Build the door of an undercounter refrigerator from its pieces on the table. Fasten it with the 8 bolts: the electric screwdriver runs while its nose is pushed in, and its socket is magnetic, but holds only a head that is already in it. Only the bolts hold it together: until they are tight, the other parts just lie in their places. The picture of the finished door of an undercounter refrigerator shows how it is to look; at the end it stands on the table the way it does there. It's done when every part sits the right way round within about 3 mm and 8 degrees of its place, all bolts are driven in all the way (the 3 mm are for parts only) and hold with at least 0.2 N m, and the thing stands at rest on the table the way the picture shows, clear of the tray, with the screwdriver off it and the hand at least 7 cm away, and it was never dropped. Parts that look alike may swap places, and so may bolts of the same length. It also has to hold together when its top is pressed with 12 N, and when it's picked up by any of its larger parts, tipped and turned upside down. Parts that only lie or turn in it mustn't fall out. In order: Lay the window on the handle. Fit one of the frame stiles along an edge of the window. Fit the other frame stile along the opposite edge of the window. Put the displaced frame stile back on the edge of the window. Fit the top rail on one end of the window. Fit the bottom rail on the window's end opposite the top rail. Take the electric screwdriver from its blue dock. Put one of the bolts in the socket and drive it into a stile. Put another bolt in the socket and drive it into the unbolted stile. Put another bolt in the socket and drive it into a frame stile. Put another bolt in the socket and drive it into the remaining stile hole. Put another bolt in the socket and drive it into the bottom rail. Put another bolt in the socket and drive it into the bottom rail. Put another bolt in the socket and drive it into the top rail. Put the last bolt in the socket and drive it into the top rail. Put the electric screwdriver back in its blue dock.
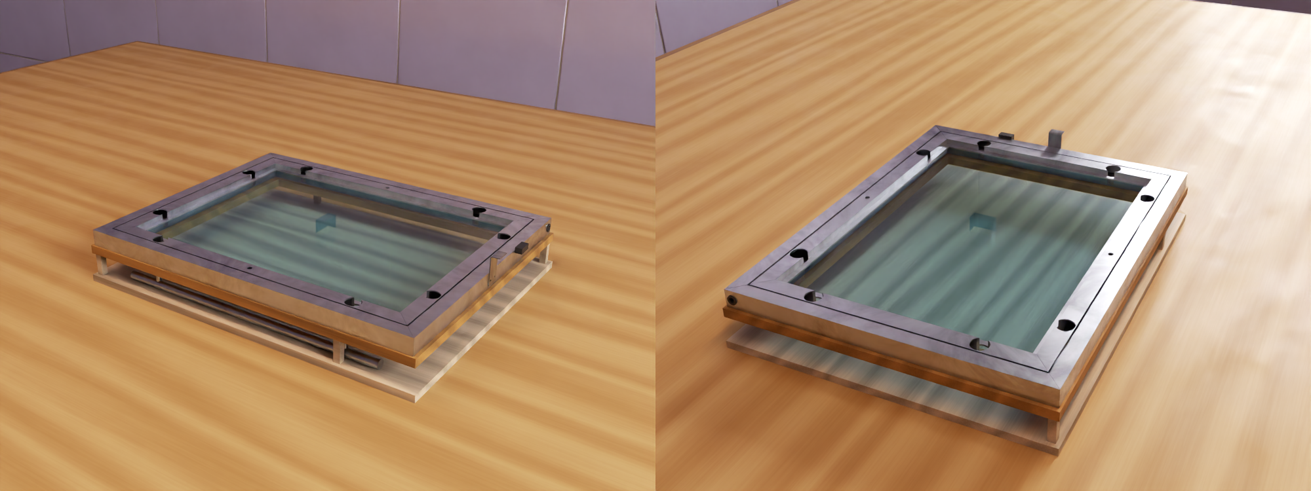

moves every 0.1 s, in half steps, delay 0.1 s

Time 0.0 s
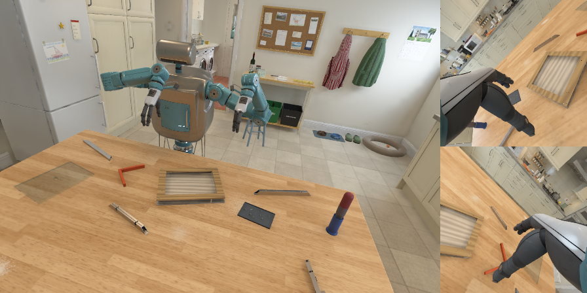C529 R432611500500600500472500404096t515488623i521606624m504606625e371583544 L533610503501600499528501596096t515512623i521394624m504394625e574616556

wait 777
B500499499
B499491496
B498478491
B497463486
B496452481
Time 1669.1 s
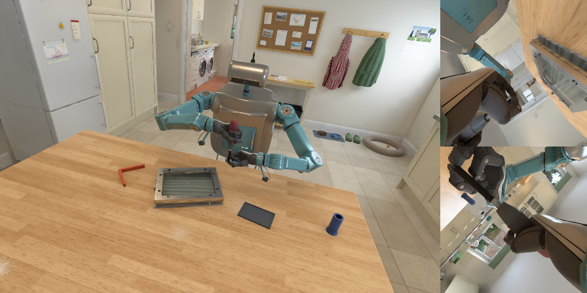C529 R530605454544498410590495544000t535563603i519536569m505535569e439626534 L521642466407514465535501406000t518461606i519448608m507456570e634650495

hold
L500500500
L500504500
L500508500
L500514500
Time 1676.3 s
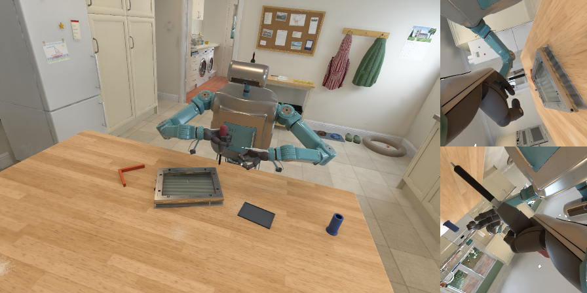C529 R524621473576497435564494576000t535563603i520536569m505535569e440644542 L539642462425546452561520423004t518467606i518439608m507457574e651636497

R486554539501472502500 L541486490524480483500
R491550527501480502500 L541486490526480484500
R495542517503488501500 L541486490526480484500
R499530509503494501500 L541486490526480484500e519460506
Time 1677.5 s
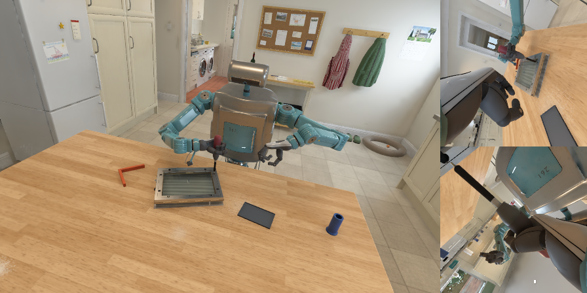C529 R522634480586497448551493585000t535563603i520536569m505535569e442649545 L567636457471590467594520472004t518467606i518439608m507457574e660616499

L540488488524480485500
L540488486526480482500
L538488486526480482500
L540488488524480483500
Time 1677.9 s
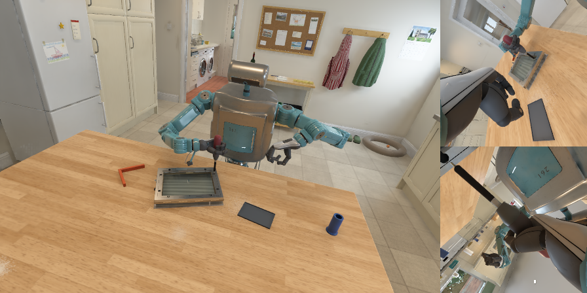C529 R522634480586497448552493585000t535563603i520536569m505535569e442649545 L577633454487598483599512492004t518467606i518439608m507457574e659613498

R500498500 L540490488524480483500
L536498489522482486500e496484495
L530506489517486489500
L523514492512490491500
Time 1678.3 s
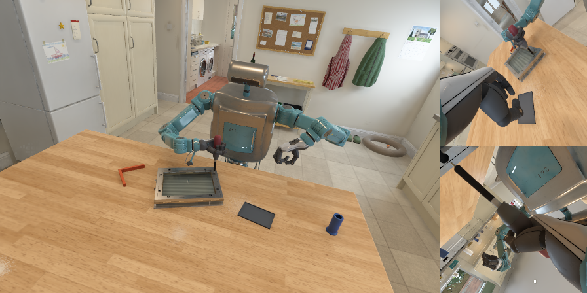C529 R522634480586497448552493585000t535563603i520536569m505535569e442649545 L584633453497600496600503504004t518467606i518439608m507457574e658610497

L512520498507494495500
L504522501503498497500
L502518499
L500510500
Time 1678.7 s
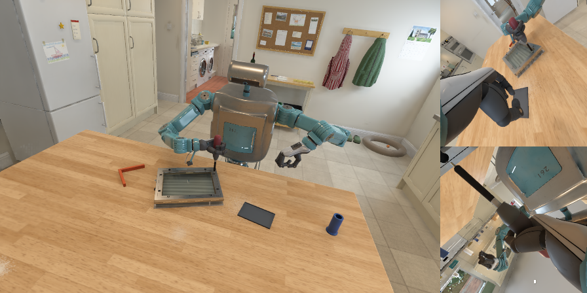C529 R522634480586497448552494585000t535563603i520536569m505535569e442649545 L586638453500600499600500507004t518467606i518439608m507457574e658611497

hold
L500500500
hold
hold
hold
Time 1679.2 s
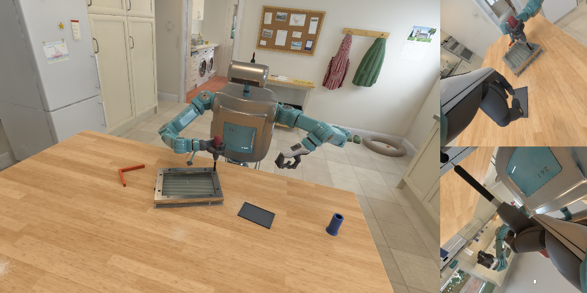C529 R522634480586497448551493585000t535563603i520536569m505535569e442649545 L586638453500600499600500507004t518467606i518439608m507457574e658612497

hold
hold
hold
hold
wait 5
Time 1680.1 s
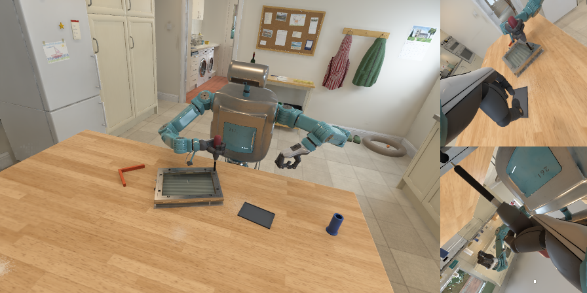C529 R522634480586497448551493585000t535563603i520536569m505535569e442649545 L586638453500600499600500507004t518467606i518439608m507457574e658612497

hold
hold
hold
hold
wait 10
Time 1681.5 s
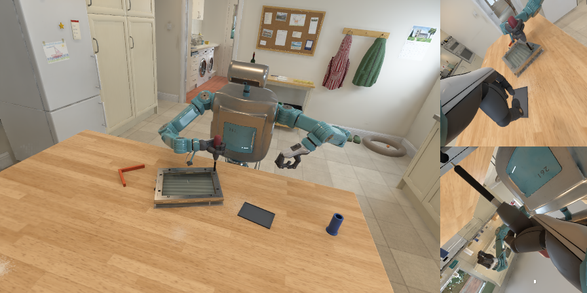C529 R522634480586497448551493585000t535563603i520536569m505535569e442649545 L586638453500600499600500507004t518467606i518439608m507457574e658612497

hold
hold
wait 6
R500500500
R499502498499500503500
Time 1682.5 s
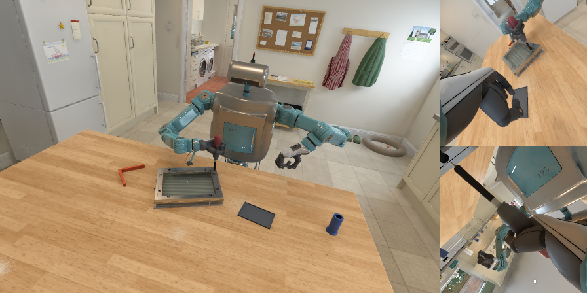C529 R522634480586497448552494585000t535563603i520536569m505535569e442649545 L586638453500600499600500507004t518467606i518439608m507457574e658612497

R501506497
R501508497
R499510498
R499510498
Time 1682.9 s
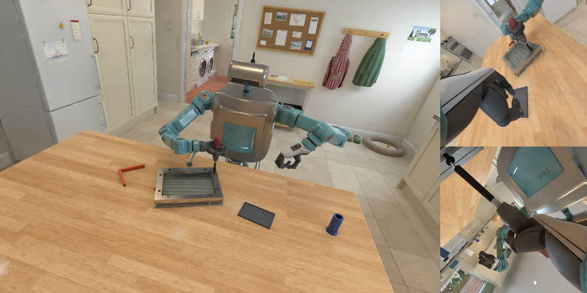C529 R522636479586497448552494586000t535563603i520536569m505535569e442650545 L586638453500600499600500507004t518467606i518439608m507457574e658612497

R502510499
R502508499
R500506500
R498506501
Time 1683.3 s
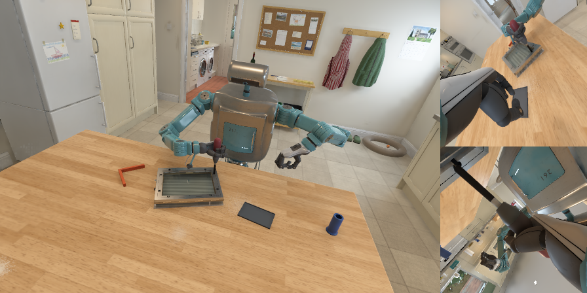C529 R522638479586497448551494586000t535563603i520536569m505535569e443651545 L586638453500600499600500507004t518467606i518439608m507457574e658612497

R498508501
R500512500
R500512500
R500512500
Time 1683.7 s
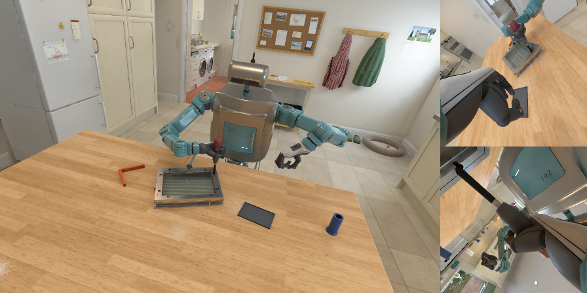C529 R522639479586498448551494586000t535563603i520536569m505535569e443651545 L586638453500600499600500507004t518467606i518439608m507457574e658612497

hold
R499506498500500500500
R500500500
hold
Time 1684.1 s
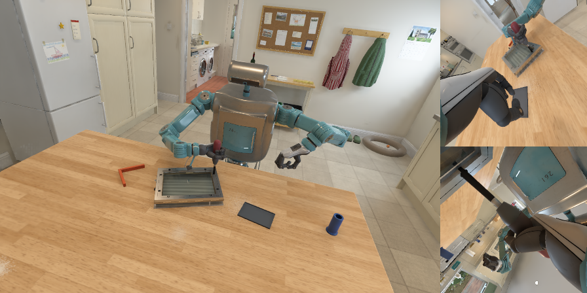C529 R522640479586498448552494585000t535563603i520536569m506535569e443651546 L586638453500600499600500507004t518467606i518439608m507457574e658612497

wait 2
R500500500
R500506500
R500512500
R500516500
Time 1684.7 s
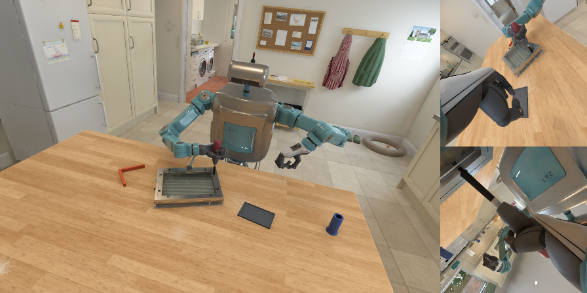C529 R522641479586498448552494585000t535563603i520536569m505535569e443651546 L586638453500600499600500507004t518467606i518439608m507457574e658612497

R500514500
hold
R499510498
hold
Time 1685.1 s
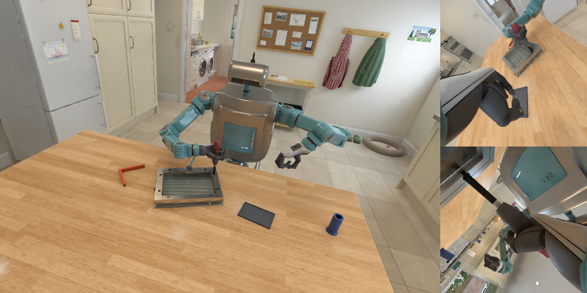C529 R522642479586499448552494585000t535563603i520536569m505535569e443651546 L586638453500600499600500507004t518467606i518439608m507457574e658612497

R500512500
hold
hold
hold
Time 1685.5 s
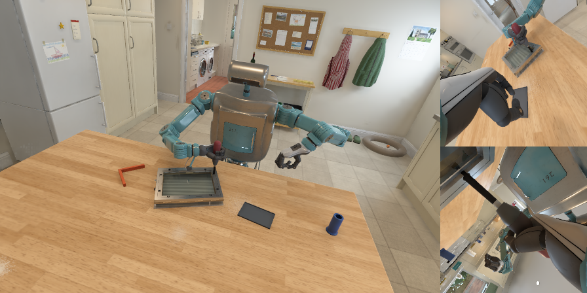C529 R522642479586499448552494585000t535563603i520536569m505535568e443651546 L586638453500600499600500507004t518467606i518439608m507457574e658612497

Rm500509490
hold
hold
R500512500
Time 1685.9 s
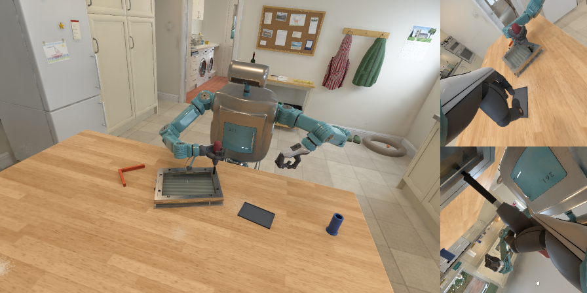C529 R522642479586499448552494585000t535563603i520536569m505535568e443651546 L586638453500600499600500507004t518467606i518439608m507457574e658612497

hold
hold
hold
Ri502510486
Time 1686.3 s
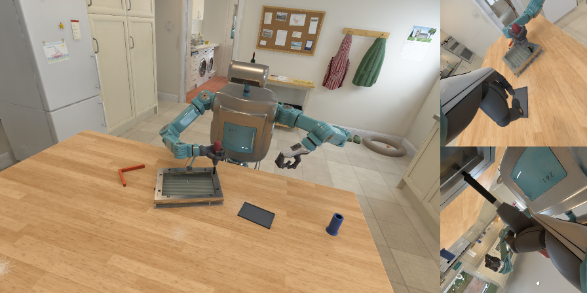C529 R522642479586499448552494585000t535563603i520536569m505535568e443651546 L586638453500600499600500507004t518467606i518439608m507457574e658612497

hold
R498512501
hold
hold
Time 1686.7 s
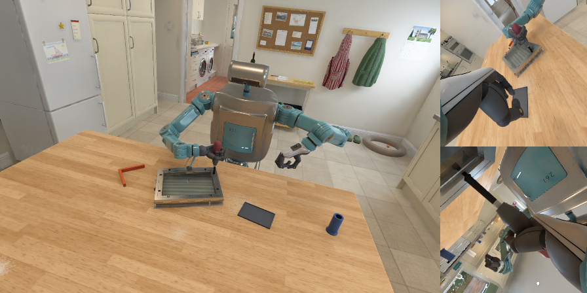C529 R522642479586499448552494585000t535563603i520536569m505535568e443651546 L586638453500600499600500507004t518467606i518439608m507457574e658612497

hold
hold
hold
R500512500
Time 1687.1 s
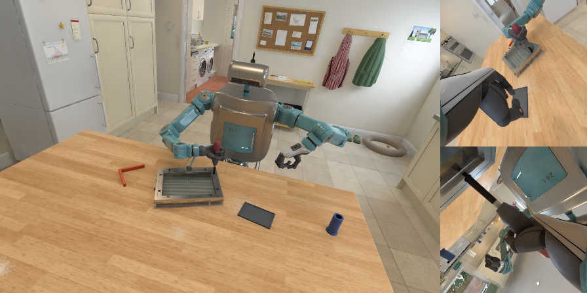C529 R522642479586499448552494585000t535563603i520536569m505535568e443652546 L586638453500600499600500507004t518467606i518439608m507457574e658612497

hold
Rm500509491
hold
hold
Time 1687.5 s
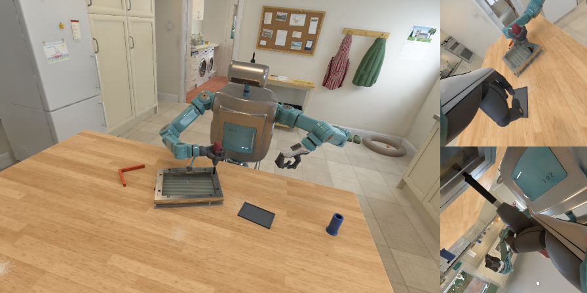C529 R522642479586499448552494585000t535563603i520536569m505535569e443652546 L586638453500600499600500507004t518467606i518439608m507457574e658612497

R498512501
hold
Rm501509491
R499512498
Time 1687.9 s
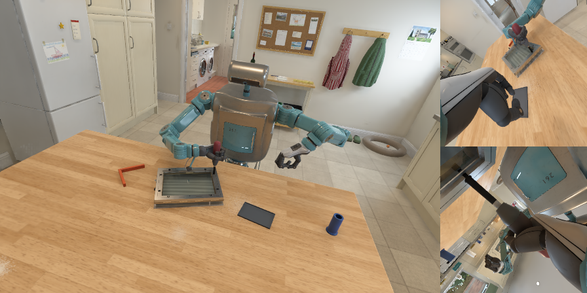C529 R522642479586499449551494586000t535563603i520536569m505535569e443652546 L586638453500600499600500507004t518467606i518439608m507457574e658612497

hold
hold
hold
Rm500509490
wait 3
